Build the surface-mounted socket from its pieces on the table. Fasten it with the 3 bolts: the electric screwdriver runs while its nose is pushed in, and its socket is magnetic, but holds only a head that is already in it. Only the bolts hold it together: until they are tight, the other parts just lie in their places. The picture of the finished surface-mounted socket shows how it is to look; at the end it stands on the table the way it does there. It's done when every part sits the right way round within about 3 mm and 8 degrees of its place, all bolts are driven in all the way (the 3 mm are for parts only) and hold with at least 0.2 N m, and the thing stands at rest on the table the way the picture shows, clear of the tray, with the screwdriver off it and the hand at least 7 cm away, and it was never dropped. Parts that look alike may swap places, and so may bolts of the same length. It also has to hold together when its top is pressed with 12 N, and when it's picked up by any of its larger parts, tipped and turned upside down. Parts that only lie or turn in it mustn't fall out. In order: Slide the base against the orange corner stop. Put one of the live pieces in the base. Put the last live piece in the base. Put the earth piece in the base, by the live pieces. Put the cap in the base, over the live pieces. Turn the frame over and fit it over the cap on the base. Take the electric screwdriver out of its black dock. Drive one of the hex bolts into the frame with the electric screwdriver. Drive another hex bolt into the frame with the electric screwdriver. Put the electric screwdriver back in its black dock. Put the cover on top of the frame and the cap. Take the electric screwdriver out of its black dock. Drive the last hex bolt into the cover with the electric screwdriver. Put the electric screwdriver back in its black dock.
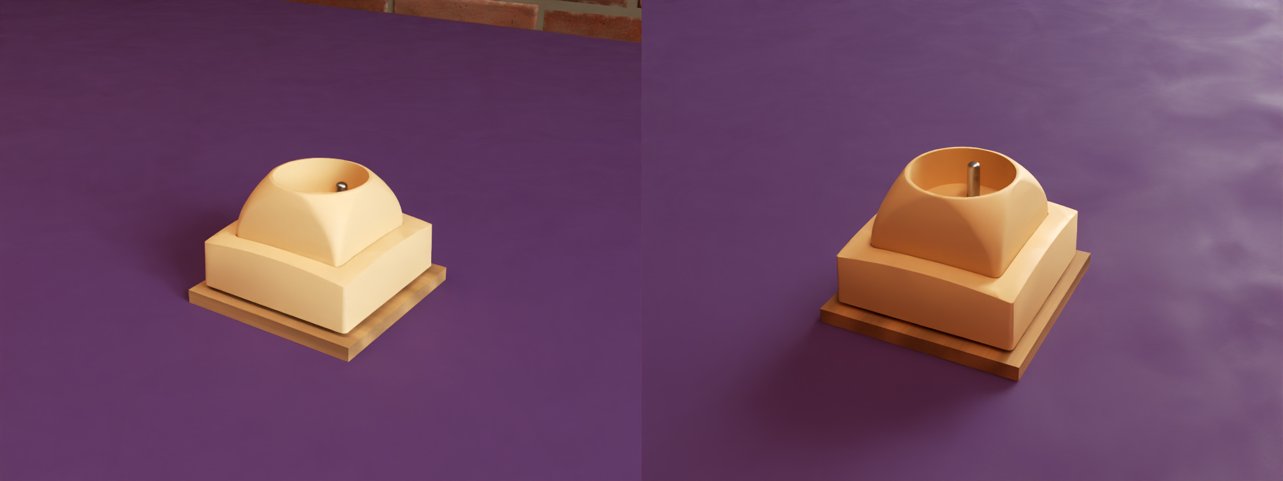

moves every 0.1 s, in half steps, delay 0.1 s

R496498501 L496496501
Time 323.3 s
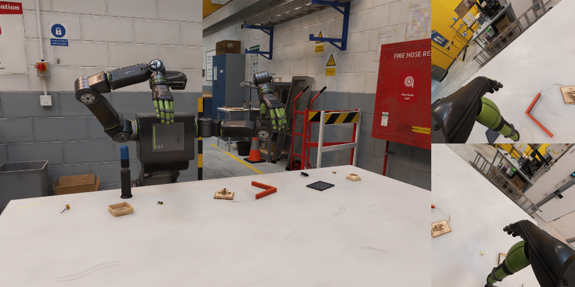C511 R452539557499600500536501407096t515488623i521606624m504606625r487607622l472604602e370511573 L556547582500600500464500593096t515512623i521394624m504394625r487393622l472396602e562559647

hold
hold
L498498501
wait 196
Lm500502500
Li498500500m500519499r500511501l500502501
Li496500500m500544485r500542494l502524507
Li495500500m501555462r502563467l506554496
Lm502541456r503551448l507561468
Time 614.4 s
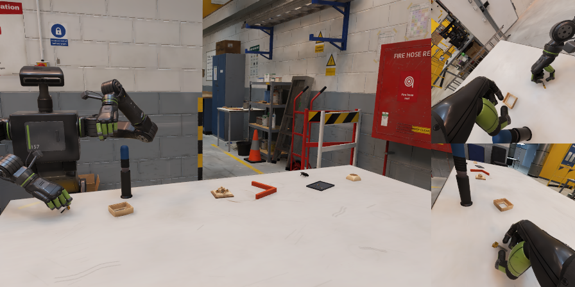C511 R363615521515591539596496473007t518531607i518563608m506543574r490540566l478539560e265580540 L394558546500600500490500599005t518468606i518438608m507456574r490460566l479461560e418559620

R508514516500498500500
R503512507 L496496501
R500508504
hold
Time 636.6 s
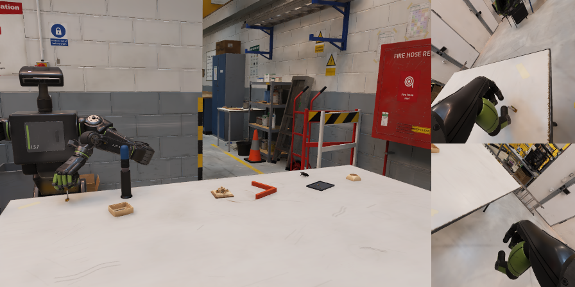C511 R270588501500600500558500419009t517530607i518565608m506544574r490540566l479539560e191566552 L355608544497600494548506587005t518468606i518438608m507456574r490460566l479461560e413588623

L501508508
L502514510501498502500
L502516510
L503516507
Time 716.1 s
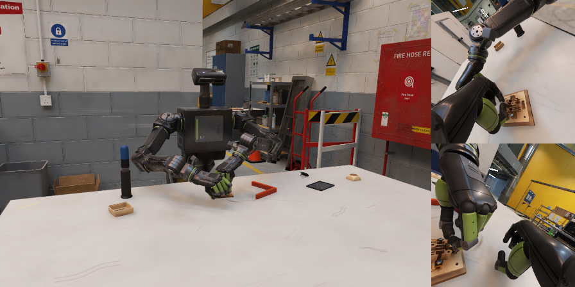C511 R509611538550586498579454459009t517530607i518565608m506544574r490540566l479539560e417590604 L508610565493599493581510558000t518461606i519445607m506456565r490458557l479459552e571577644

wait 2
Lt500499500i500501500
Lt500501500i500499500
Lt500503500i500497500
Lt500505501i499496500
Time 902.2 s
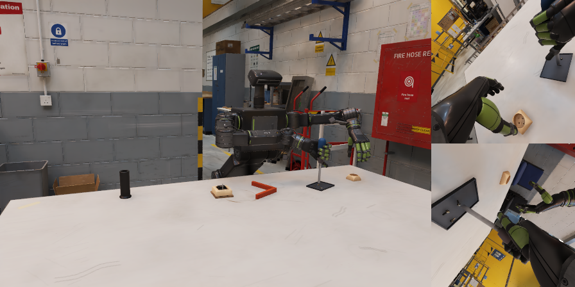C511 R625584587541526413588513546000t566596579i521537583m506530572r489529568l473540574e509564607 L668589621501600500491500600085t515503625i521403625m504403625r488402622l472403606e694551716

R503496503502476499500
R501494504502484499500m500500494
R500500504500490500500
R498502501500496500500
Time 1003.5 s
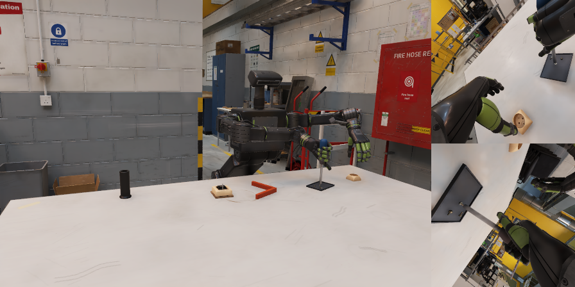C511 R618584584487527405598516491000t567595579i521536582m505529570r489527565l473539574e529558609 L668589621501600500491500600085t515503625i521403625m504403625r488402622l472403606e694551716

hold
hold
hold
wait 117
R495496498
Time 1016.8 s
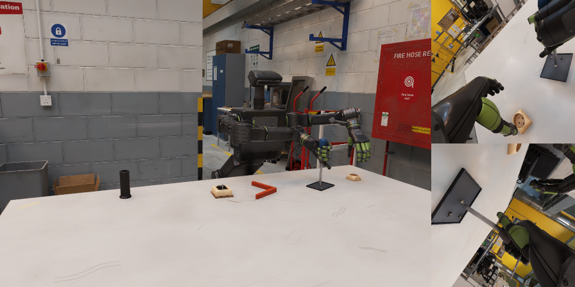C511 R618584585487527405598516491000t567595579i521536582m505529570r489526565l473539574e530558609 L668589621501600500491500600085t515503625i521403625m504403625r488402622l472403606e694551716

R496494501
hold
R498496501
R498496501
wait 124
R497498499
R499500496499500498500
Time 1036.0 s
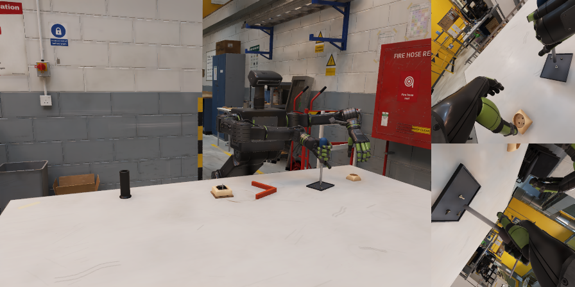C511 R618583583487526404598515491000t567595579i521536582m505529570r489526565l473539574e528558608 L668589621501600500491500600085t515503625i521403625m504403625r488402622l472403606e694551716

R490504491
R494504496
hold
R501498508
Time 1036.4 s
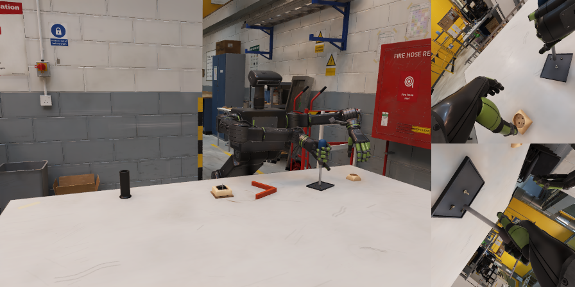C511 R616585581487526404598516491000t567595579i521536582m505529570r489526565l473539574e527559608 L668589621501600500491500600085t515503625i521403625m504403625r488402622l472403606e694551716

R516496543
R529496572
R530494570
R519492546e538492511
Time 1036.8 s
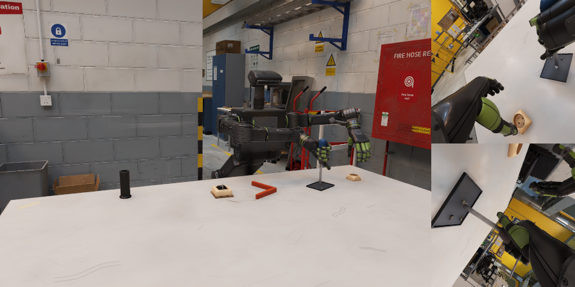C511 R621585591488526404598515491000t567595579i521536582m505529570r489526565l473539574e535559610 L668589621501600500491500600085t515503625i521403625m504403625r488402622l472403606e694551716

R504488516
R493486492
R485490478
R487494475
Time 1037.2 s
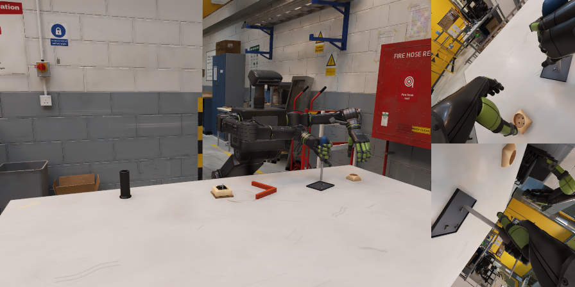C511 R622583593487526404598515491000t567595579i521536582m505529570r489526565l473539574e535557610 L668589621501600500491500600085t515503625i521403625m504403625r488402622l472403606e694551716

R491496486
hold
hold
hold
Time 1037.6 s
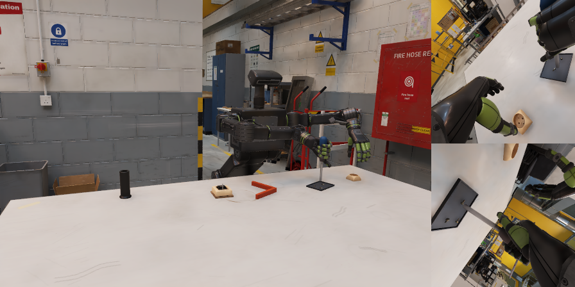C511 R620583590487526404598515491000t567595579i521536582m505529570r489526565l473539574e533557610 L668589621501600500491500600085t515503625i521403625m504403625r488402622l472403606e694551716

hold
R498498501
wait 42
R503500497
R508506488
R507508491500498500500
R500506496
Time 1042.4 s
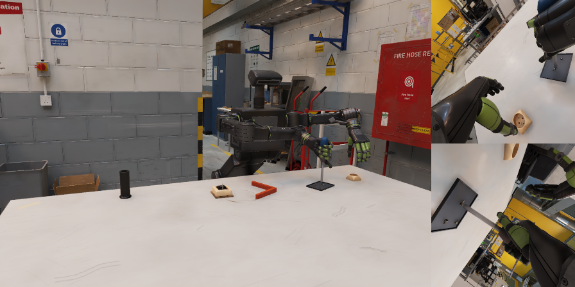C511 R622584589487526404598516491000t567595579i521536582m505529570r489526565l473539574e534558610 L668589621501600500491500600085t515503625i521403625m504403625r488402622l472403606e694551716

R498502501
R498502501
R501502502
R499502503
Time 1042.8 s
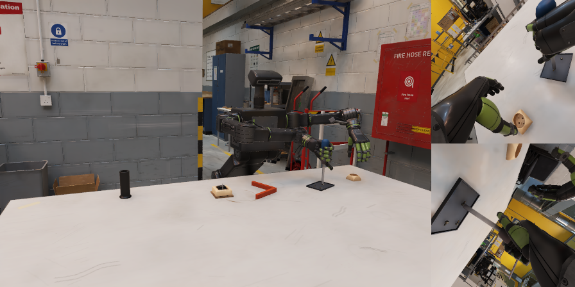C511 R622586588488526404598516492000t567595579i521536582m505529570r489526565l473539574e534559610 L668588621501600500491500600085t515503625i521403625m504403625r488402622l472403606e694551716

hold
R496502501
hold
hold
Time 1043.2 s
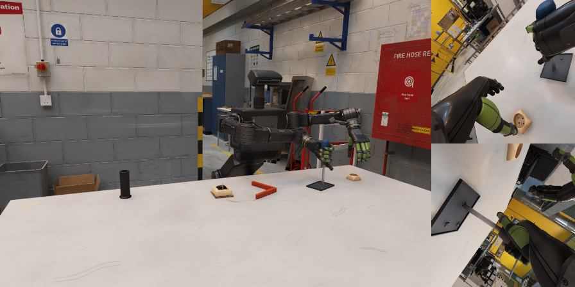C511 R622586588488526404599515492000t567595579i521536582m505529570r489526565l473539574e534560610 L668588621501600500491500600085t515503625i521403625m504403625r488402622l472403606e694551716

hold
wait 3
R501500502500502500500
R504500500500504500500
R511500500500504500500
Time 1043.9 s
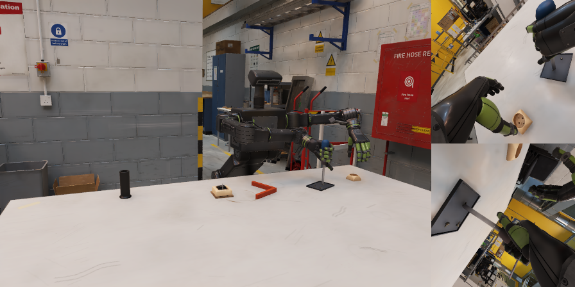C511 R623586588487526404598515491000t567595579i521536582m505529570r489526565l473539574e535560610 L668588621501600500491500600085t515503625i521403625m504403625r488402622l472403606e694551716

R517500500500506500500m500501494
R521500499500506500500
R523498498499506498500
R521498499497506499500
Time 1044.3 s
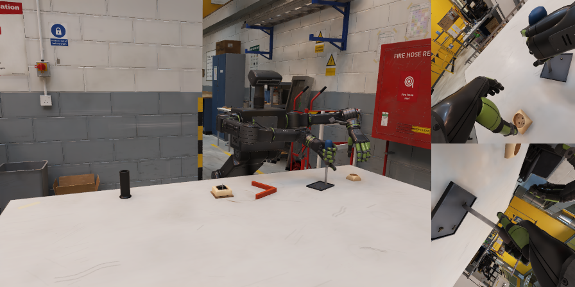C511 R627586588483527405598516487000t567595579i521536582m505529569r489526565l473539574e541560612 L668589621501600500491500600085t515503625i521403625m504403625r488402622l472403606e694551716

R516498498498506501500
R512498498
R508498499499502498500
R507498502
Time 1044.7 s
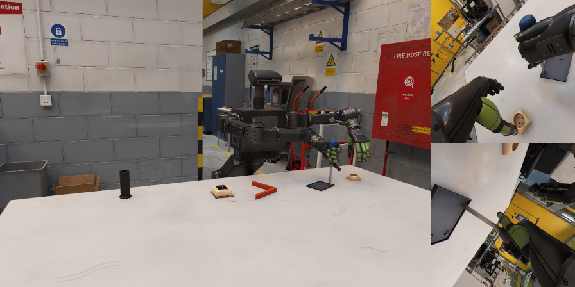C511 R630586587480526406597516484000t567595579i521536582m505529569r489526565l473539574e545560614 L668589621501600500491500600085t515503625i521403625m504403625r488402622l472403606e694551716

R507500502
R504500500
R504498500i500499494e506510504
R502498499 Le500504500
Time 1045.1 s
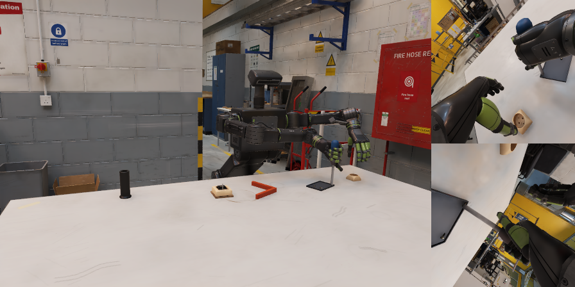C511 R632586587480526406597516484000t567595579i521536582m505529569r489526565l473539574e546561615 L668588621501600500491500600085t515503625i521403625m504403625r488402622l472403606e694550716

R501498497
hold
R497494499i500499494m500501494r500502494
R496494501
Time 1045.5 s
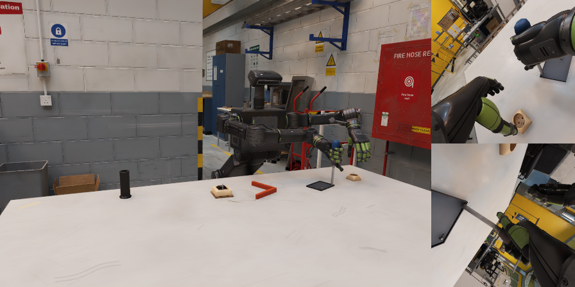C511 R632586587480527406597516484000t567595579i521536581m505529569r489526565l473539574e546562615 L668588621501600500491500600085t515503625i521403625m504403625r488402622l472403606e694551716

R496492501
R496490501
R496488501
R494488500501502497500
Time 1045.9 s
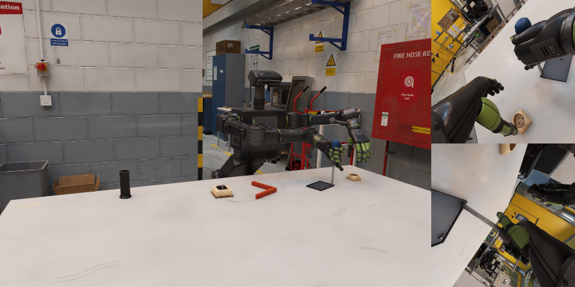C511 R632586587480526406597516484000t567595579i521536581m505528569r489526565l473539574e546562615 L668589621501600500491500600085t515503625i521403625m504403625r488402622l472403606e694551716

R490492495506504493500
R483498489511508490500
R475504484518512485500
R470508481521516482500
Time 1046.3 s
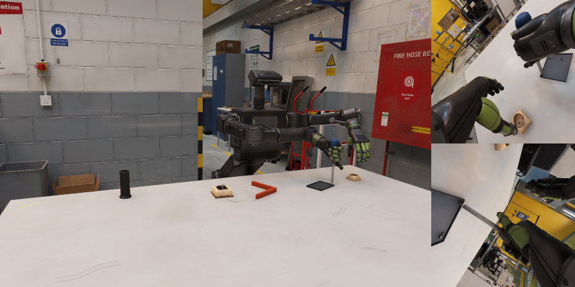C511 R630585585477532408597511480000t567595579i521536581m505528569r489526565l473539574e544563614 L668589621501600500491500600085t515503625i521403625m504403625r488402622l472403606e694551716

R468508482524518478500
R467512485523518476500
R467516487523518476500
R465518487524518478500
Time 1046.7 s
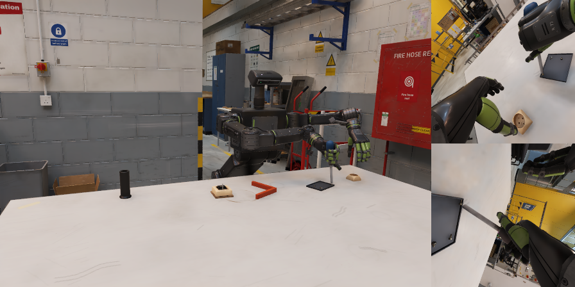C511 R623589582473551418595500468000t567595579i521536581m505528569r489526565l473539574e538569612 L668588621501600500491500600085t515503625i521403625m504403625r488402622l472403606e694551716

R466518489524518478500
R467520491524516478500
R469520490524516478500
R469522492524518478500
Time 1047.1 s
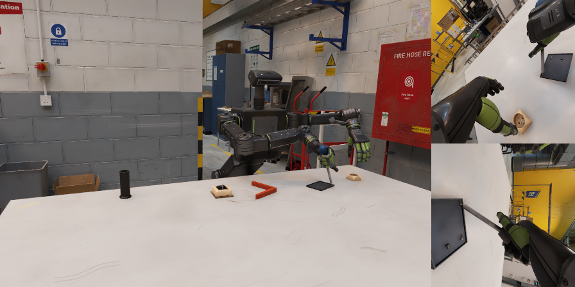C511 R616595580473569433589492456000t567595579i521536581m505528569r489526565l473539574e532574611 L668589621501600500491500600085t515503625i521403625m504403625r488402622l472403606e694551716

R471524496524518478500
R472524500524518478500
R473524502524518478500
R474528503524518478500
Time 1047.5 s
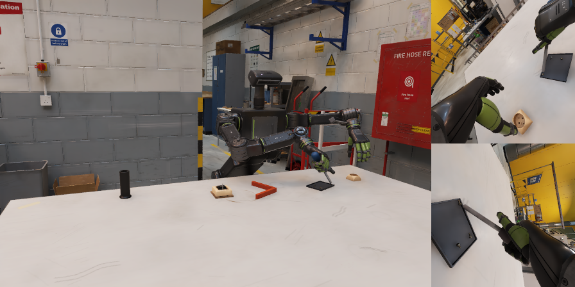C511 R610602580478584450581487442000t567595579i521536581m505528569r489526565l473539574e526581612 L668589621501600500491500600085t515503625i521403625m504403625r488402622l472403606e694551716

R476530505524516478500
R479530506524516478500
R479530508524518478500
R481528511524518478500
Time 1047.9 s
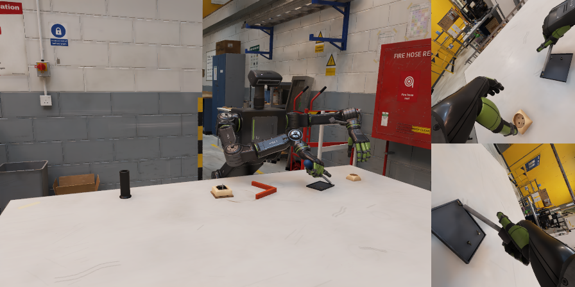C511 R606609581487594469570487430000t567595579i521536581m505528569r489526565l473539574e520589614 L668589621501600500491500600085t515503625i521403625m504403625r488402622l472403606e694551716

R483528513523516481500e478526508
R489526510518512485500
R492522507511508490500
R496514506506504493500
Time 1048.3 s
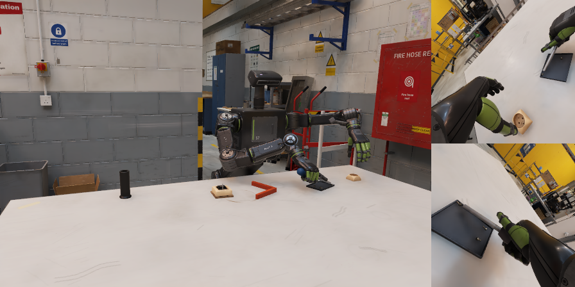C511 R604616584497599484561489421000t567595579i521536581m505528569r489526565l473539574e516594616 L668589621501600500491500600085t515503625i521403625m504403625r488402622l472403606e694551716

R497506503503502497500
hold
hold
hold
hold
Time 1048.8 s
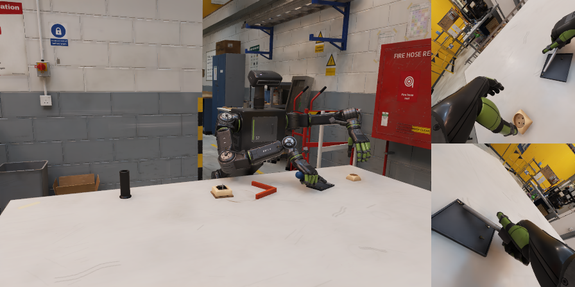C511 R604618584498599486559490420000t567595579i521536581m505528569r489526565l473539574e516595616 L668589621501600500491500600085t515503625i521403625m504403625r488402622l472403606e694551716

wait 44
R498498501
R498502501499502498500
R498504501
R498502501
R501500502
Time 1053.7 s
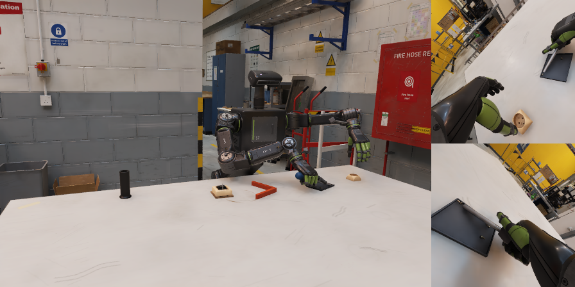C511 R604619584499599486559489420000t567595579i521536581m505528569r489526565l473539574e516596616 L668589621501600500491500600085t515503625i521403625m504403625r488402622l472403606e694551716

R504500500
R507500502
R508498504
R506498504
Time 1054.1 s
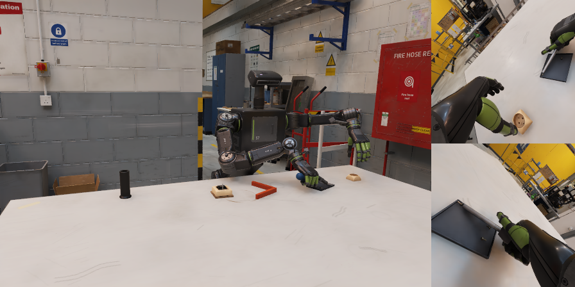C511 R605619585500599486559489420000t567595579i521536581m505528569r489526565l473539574e517596617 L668588621501600500491500600085t515503625i521403625m504403625r488402622l472403606e694551716

R503500503
R503500503
R504502505
R507502506
